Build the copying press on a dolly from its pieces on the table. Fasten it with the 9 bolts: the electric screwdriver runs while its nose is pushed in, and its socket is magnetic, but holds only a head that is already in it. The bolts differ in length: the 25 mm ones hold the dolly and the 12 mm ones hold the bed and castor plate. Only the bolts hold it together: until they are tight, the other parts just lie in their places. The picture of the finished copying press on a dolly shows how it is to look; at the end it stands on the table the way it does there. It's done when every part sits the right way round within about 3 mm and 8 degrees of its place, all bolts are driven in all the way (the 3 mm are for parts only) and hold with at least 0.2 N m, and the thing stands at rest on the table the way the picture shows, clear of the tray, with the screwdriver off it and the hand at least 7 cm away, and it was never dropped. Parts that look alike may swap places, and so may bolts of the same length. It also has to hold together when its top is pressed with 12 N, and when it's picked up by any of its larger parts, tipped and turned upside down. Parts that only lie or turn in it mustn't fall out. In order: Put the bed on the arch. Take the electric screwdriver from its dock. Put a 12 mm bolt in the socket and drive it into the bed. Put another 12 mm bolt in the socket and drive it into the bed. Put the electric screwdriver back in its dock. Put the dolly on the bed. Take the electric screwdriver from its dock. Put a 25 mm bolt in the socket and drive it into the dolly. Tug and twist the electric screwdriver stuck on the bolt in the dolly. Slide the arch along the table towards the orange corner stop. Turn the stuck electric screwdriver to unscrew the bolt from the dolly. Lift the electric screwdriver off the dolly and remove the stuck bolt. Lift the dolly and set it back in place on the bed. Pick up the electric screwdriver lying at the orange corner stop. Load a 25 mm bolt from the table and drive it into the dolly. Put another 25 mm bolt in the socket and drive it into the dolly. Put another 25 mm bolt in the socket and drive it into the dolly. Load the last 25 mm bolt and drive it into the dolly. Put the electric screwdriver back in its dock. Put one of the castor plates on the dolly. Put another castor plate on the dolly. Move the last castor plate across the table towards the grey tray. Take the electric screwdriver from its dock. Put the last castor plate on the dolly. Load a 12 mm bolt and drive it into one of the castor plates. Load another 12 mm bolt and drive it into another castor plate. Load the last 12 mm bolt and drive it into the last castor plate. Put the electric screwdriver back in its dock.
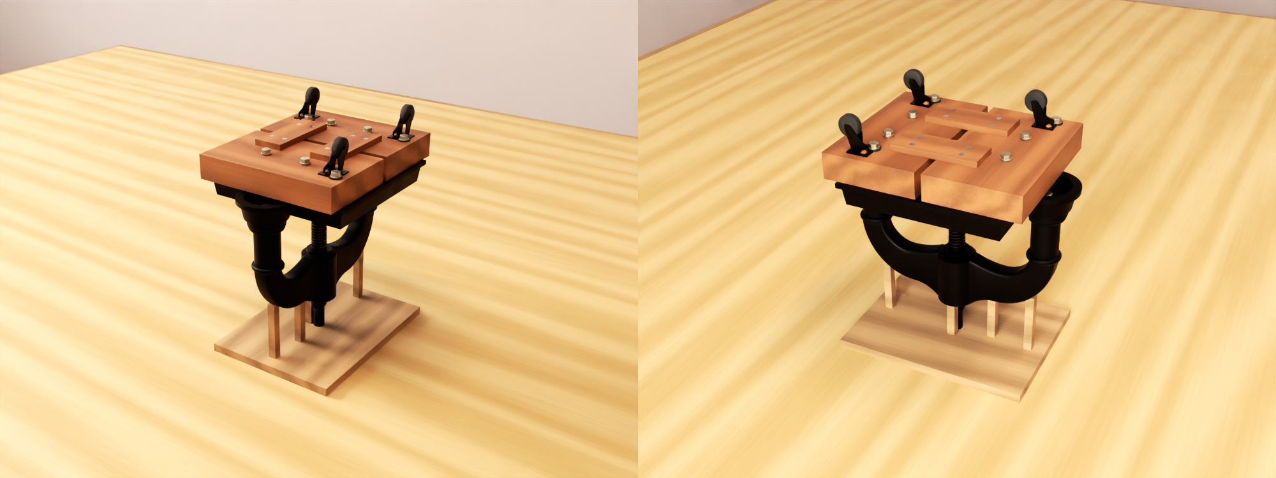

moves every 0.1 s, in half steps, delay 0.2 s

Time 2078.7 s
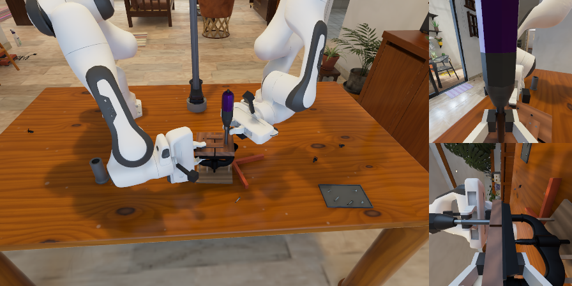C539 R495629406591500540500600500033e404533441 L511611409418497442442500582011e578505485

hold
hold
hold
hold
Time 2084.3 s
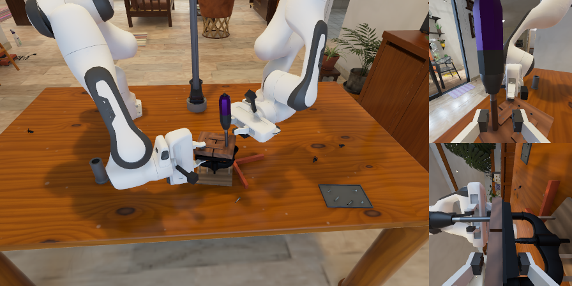C539 R495629404591500541500600500044e404533441 L514611410419497441441502581030e578505486

hold
hold
hold
hold
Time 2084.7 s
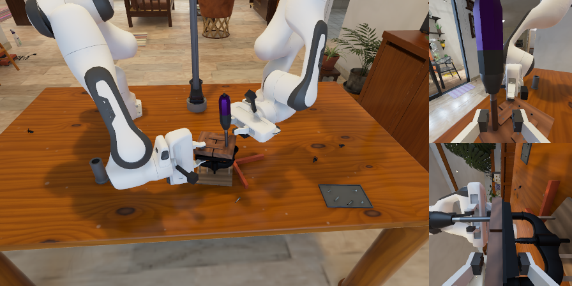C539 R495629404591500541500600500044e404533441 L514611410419497441441502581030e578505486

hold
hold
hold
hold
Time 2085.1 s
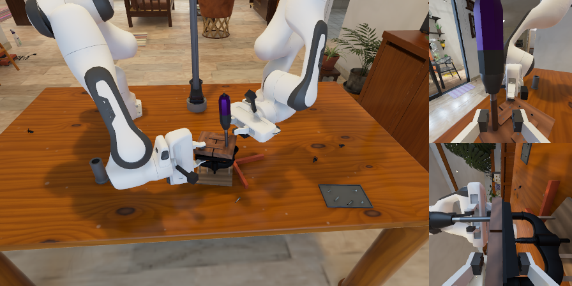C539 R495629404591500541500600500044e404533441 L514611410419497441441502581030e578505486

hold
hold
hold
hold
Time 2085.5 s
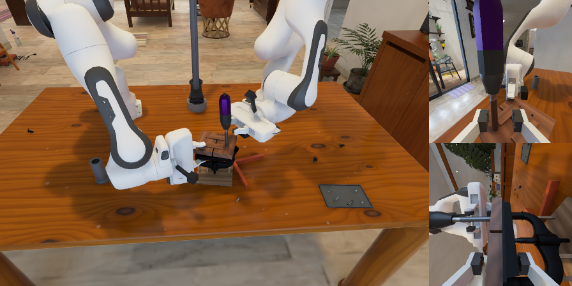C539 R495629404591500541500600500044e404533441 L514611410419497441441502581030e578505486

hold
hold
hold
hold
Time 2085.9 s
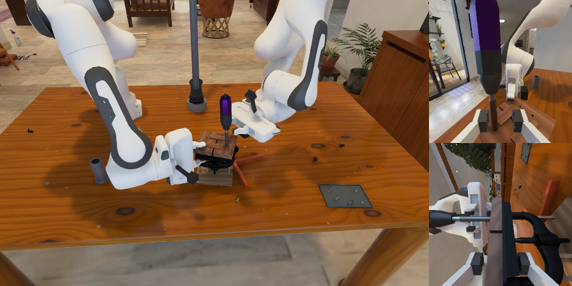C539 R495629404591500541500600500044e404533441 L514611410419497441441502581030e578505486

hold
hold
hold
hold
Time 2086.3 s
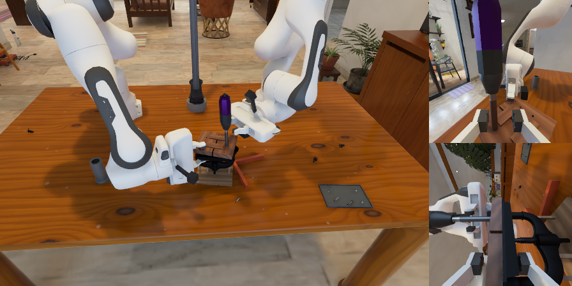C539 R495629404591500541500600500044e404533441 L514611410419497441441502581030e578505486

hold
hold
hold
hold
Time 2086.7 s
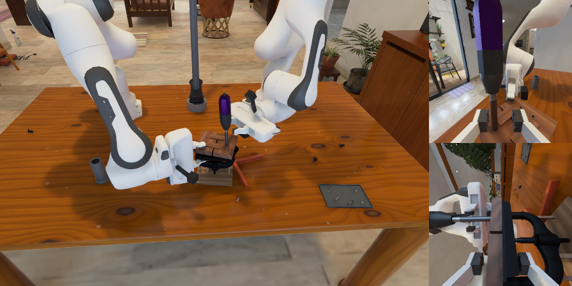C539 R495629404591500541500600500044e404533441 L514611410419497441441502581030e578505486

hold
hold
hold
hold
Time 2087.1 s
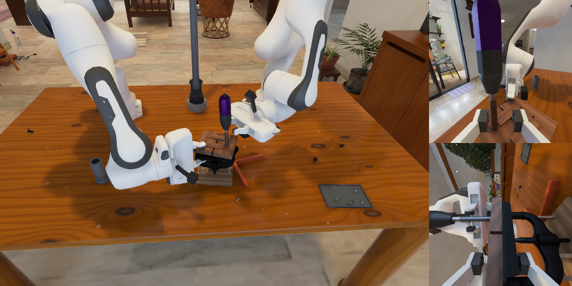C539 R495629404591500541500600500044e404533441 L514611410419497441441502581030e578505486

hold
hold
hold
hold
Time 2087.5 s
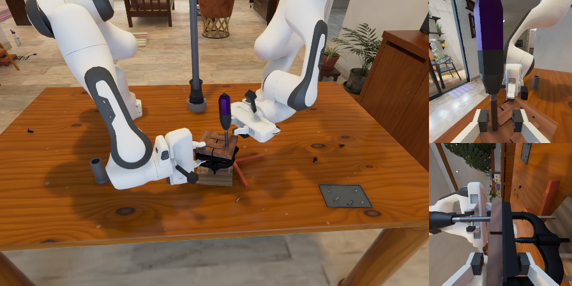C539 R495629404591500541500600500044e404533441 L514611410419497441441502581030e578505486

hold
hold
hold
hold
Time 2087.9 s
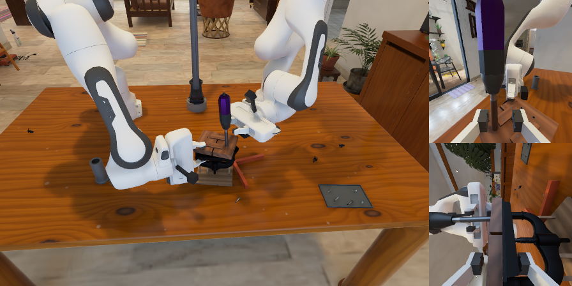C539 R495629404591500541500600500044e404533441 L514611410419497441441502581030e578505486

hold
hold
hold
hold
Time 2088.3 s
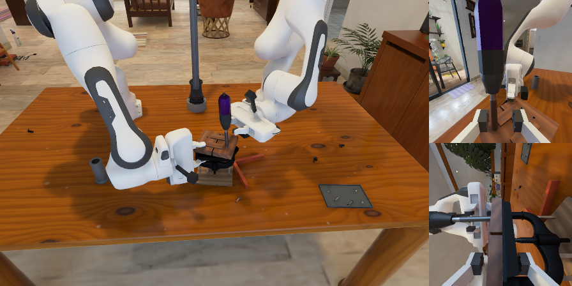C539 R495629404591500541500600500044e404533441 L514611410419497441441502581030e578505486

hold
hold
hold
hold
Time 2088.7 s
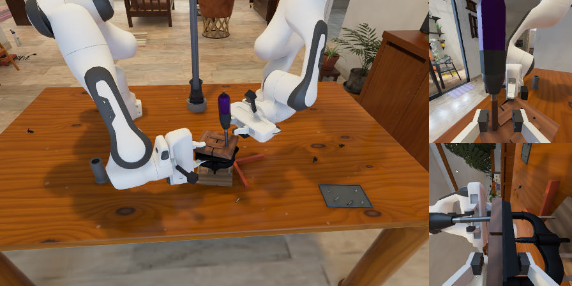C539 R495629404591500541500600500044e404533441 L514611410419497441441502581030e578505486

hold
hold
hold
hold
